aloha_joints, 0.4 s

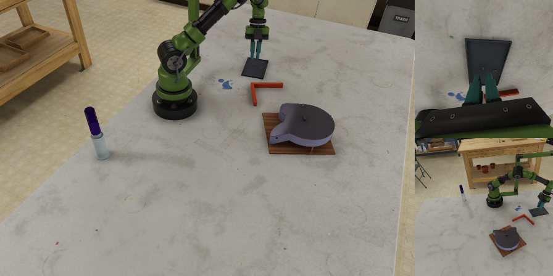R joints -44 47 42 90 -68 90 139, 170 393 57, 14 -29 -95, 91 41 0, 13. Camera 542 -841 811, -31 64 -70, 90 44 1
[-0.773, 0.825, 0.739, 1.563, -1.188, 1.565, 2.421, 0.14]

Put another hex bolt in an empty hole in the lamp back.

[-0.959, 0.969, 0.613, 1.374, -1.367, 1.879, 2.294, 0.14]
